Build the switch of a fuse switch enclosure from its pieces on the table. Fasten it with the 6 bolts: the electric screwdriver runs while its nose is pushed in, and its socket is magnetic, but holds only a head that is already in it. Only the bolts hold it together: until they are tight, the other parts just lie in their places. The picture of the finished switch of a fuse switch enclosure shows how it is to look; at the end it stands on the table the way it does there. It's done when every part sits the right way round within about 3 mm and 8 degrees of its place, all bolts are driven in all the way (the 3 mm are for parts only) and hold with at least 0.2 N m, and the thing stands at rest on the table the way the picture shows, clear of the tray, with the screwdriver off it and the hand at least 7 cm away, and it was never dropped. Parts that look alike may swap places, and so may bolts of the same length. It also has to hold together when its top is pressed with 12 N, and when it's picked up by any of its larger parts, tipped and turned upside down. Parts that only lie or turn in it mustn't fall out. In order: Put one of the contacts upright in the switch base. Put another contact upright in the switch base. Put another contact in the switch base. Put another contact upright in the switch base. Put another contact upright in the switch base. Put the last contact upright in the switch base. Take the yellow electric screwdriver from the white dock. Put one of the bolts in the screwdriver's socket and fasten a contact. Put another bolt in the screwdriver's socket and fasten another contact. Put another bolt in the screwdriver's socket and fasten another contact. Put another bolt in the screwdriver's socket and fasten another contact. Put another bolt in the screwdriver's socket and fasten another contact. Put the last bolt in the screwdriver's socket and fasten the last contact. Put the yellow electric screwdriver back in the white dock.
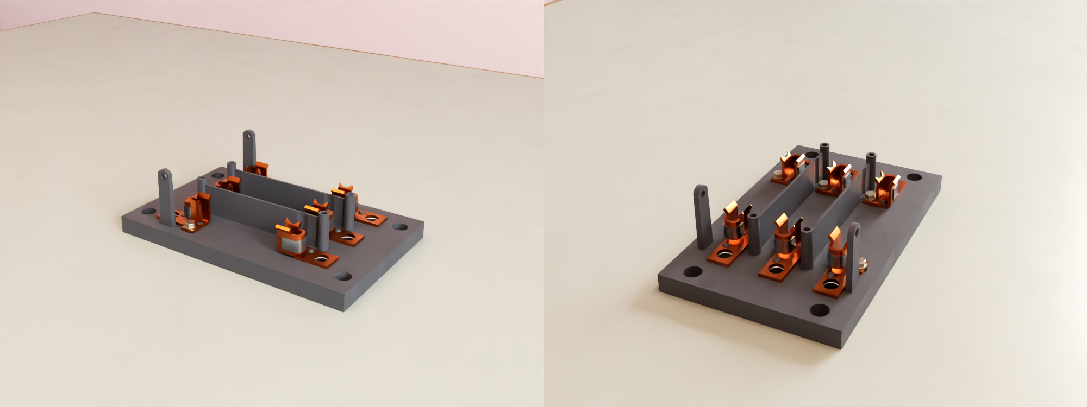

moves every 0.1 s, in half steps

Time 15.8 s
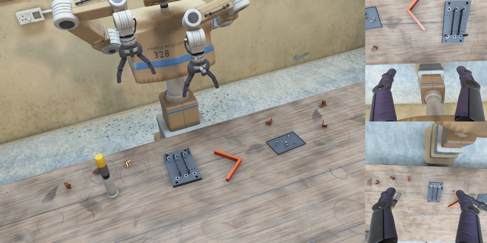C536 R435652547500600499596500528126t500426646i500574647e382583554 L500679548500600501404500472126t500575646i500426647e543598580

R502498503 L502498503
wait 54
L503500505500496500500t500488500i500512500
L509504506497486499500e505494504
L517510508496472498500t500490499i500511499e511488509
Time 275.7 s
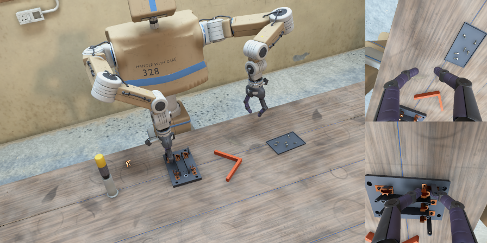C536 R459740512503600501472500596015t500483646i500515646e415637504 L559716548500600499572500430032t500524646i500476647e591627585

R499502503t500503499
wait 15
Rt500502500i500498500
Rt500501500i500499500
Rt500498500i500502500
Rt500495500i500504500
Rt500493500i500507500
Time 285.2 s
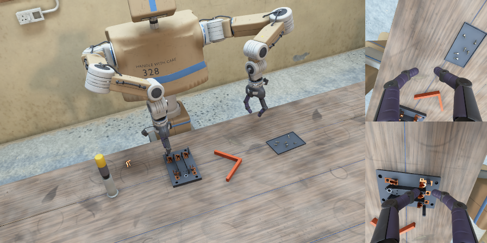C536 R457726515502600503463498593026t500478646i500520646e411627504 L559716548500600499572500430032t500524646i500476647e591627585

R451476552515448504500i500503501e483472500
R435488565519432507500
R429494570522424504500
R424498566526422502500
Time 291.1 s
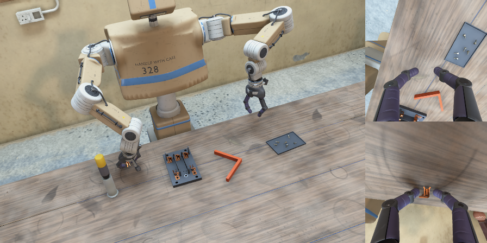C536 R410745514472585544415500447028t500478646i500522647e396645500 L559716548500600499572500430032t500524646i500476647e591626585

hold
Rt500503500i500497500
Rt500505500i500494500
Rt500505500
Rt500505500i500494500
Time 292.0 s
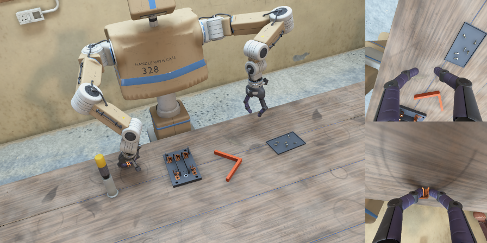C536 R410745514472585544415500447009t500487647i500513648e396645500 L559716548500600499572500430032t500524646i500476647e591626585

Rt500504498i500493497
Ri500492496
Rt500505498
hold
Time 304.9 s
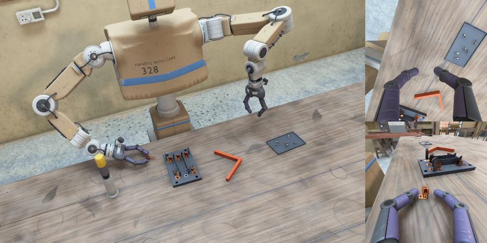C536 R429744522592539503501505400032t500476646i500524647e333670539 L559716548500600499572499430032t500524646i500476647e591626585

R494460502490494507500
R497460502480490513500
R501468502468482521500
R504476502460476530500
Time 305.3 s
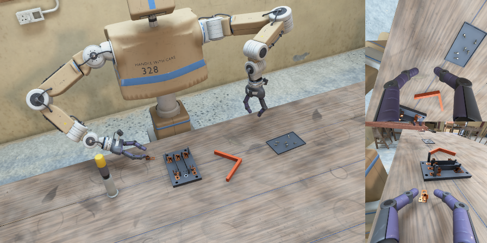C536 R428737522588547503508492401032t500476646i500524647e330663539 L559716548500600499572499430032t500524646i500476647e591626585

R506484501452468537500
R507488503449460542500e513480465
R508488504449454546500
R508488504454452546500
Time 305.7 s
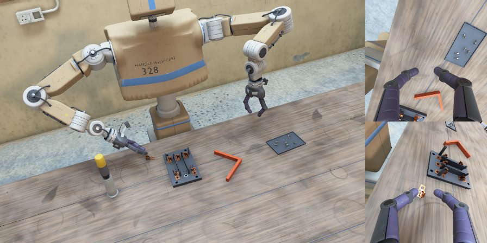C536 R429735522570571503539465415032t500475646i500524647e332659533 L559716548500600499572499430032t500524646i500476647e591627585

R508490502458450545500
R510492500464448543500
R511492502469444543500
R511492505473440545500
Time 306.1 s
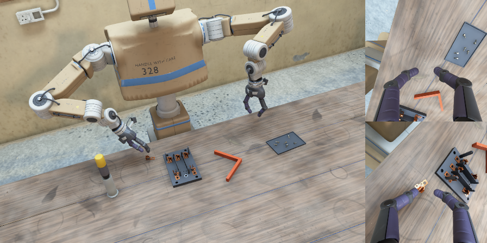C536 R430734522545589502577463447032t500475646i500524647e345659518 L559716548500600499572499430032t500524646i500476647e591627585

R509492503475440546500e640468408
R511492502481442544500e650442418
R511496502487444542500e649428438
R509504503491448540500e643430459
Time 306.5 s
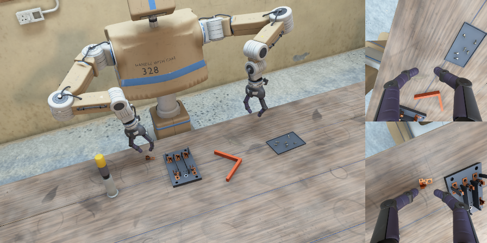C536 R431733521516599501598484490032t500475646i500524647e373649502 L559716548500600499572499430032t500524646i500476647e591626585

R505510504494460531500e614448479
R502516503496474519500e577470492
R499516503500488510500e542486498
R498516501
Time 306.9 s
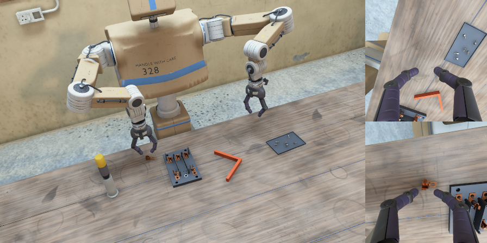C536 R432736521500600499599500511032t500475646i500524647e391642500 L559717548500600499572499430032t500524646i500476647e591627585

R498510501e506498501
hold
hold
hold
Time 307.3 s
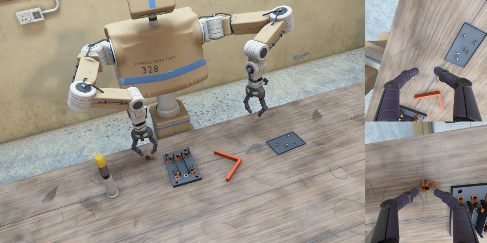C536 R432738521499600499599501511032t500475646i500524647e392642500 L559716548500600499572500430032t500524646i500476647e591626585

hold
hold
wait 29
R497502502
R497506502500504500500
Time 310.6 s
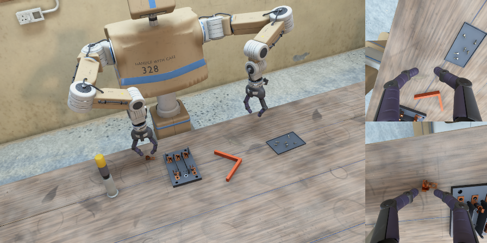C536 R432738521499600499599501511032t500475646i500524647e392642500 L559716548500600499572500430032t500524646i500476647e591626585

R497516502500508500500
R497524502499510498500
R497524502499510498500
R497518502499508498500
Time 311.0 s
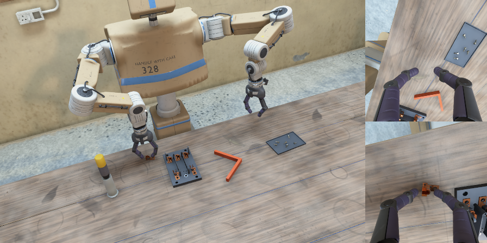C536 R432743521500600499600500504032t500475646i500524647e391646500 L559716548500600499572500430032t500524646i500476647e591626585

R498510501
R498504501500502500500
hold
Rt500501500i500498500
Rt500505500i500495500
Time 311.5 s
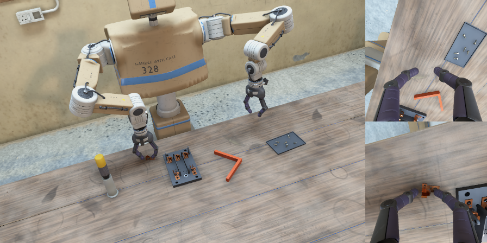C536 R432744521500600499600500503032t500476646i500524647e391647500 L559716548500600499572500430032t500524646i500476647e591626585

Rt500505500i500495500
Rt500505500i500495500
Rt500505500i500495500
Rt500502499i500497499
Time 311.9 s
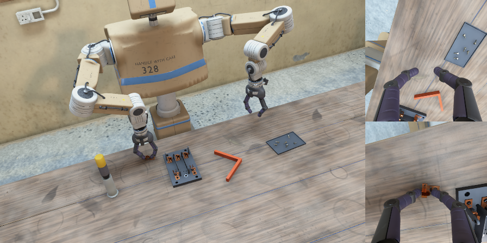C536 R432744521500600499600500503019t500482646i500518647e391647500 L559716548500600499572500430032t500524646i500476647e591626585

Rt500504499i500494498
hold
hold
hold
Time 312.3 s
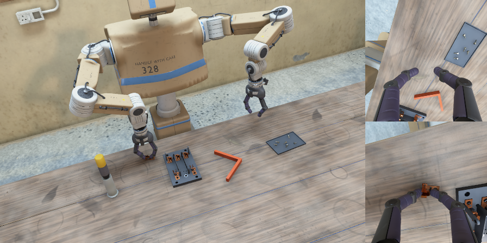C536 R432744521500600499600500503015t500484646i500516646e391647500 L559716548500600499572500430032t500524646i500476647e591626585

hold
hold
hold
hold
Rt500503499
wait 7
R498492504
R498484504
R498472501500502500500
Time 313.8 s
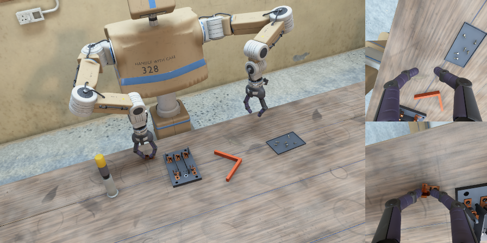C536 R432743522500600499600500503015t500484646i500516646e391646500 L559716548500600499572500430032t500524646i500476647e591626585

R500462500500504500500
R507450496500512500500
R516442492500522500500
R533438480500540500500e523450499
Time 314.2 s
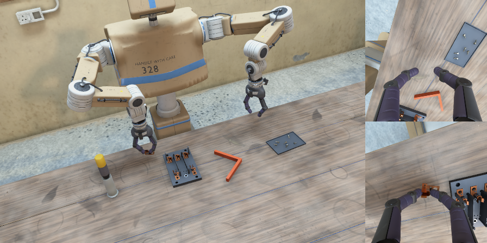C536 R433733521500600499600500494015t500484646i500516646e392639500 L559716548500600499572500430032t500524646i500476647e591626585

R549440469501556502500e541438504
R565454454499568503500i500496499
R577470446499570503500
R578488445501570502500
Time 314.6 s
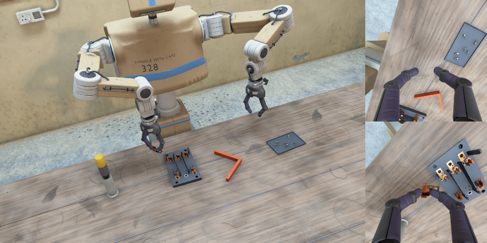C536 R446724512498600500588502452015t500484646i500516646e402631501 L559717548500600499572500430032t500524646i500476647e591625584

R577492446498566501500e565502514
R575496447497566499500
R572500449497562499500
R567508452497558499500
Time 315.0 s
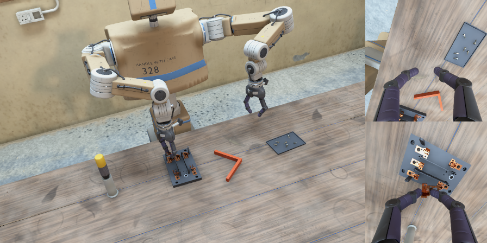C536 R462724501496600501556503417015t500484646i500516646e415633505 L559716548500600499572499430032t500524646i500476647e591626585

R559520458496552501500
R542528469496540501500
R525532480497524499500
R512528492497512499500
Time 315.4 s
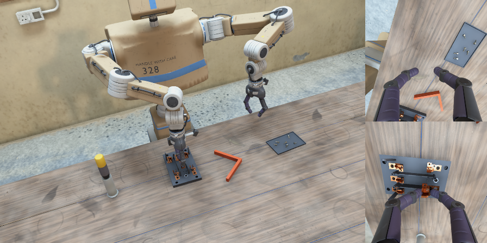C536 R472729494496600502529503404015t500484646i500516646e428639511 L559716548500600499572499430032t500524646i500476647e591626585

R501518497
R498510501
hold
hold
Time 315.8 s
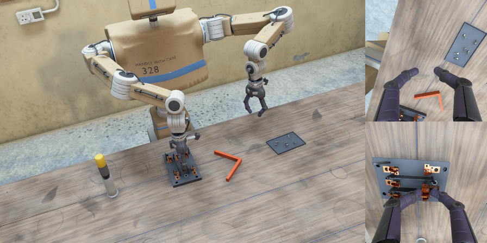C536 R473732494496600501527502404015t500484646i500516646e430641512 L559716548500600499572500430032t500524646i500476647e591626585

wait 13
R497498502
R497502502
R497508502
R497516502499500498500
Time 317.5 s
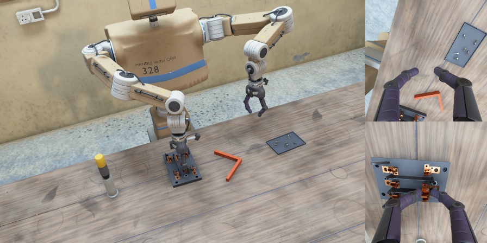C536 R473733494496600501528502404015t500484646i500516646e430642512 L559716548500600499572500430032t500524646i500476647e591626585

R497522499
R496524501499500498500
R498520501
R499514503
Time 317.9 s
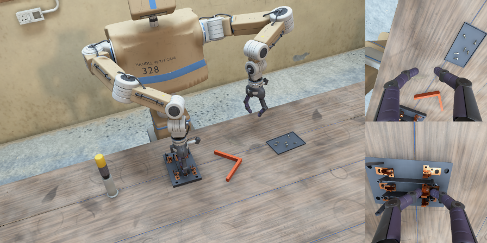C536 R473738493497600500528501404015t500484646i500516646e430645512 L559716548500600499572500430032t500524646i500476647e591626585

R498508501499500498500
R497502502
hold
hold
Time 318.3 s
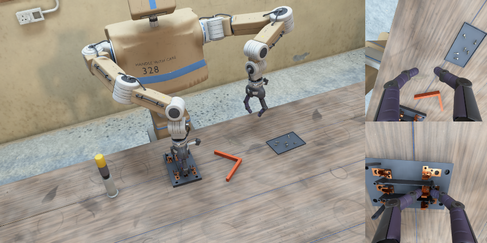C536 R473740493497600500528501404015t500484646i500516646e430646512 L559716548500600499572500430032t500524646i500476647e591626585

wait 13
R497498502
R497500502
R498502504
R498502504
hold
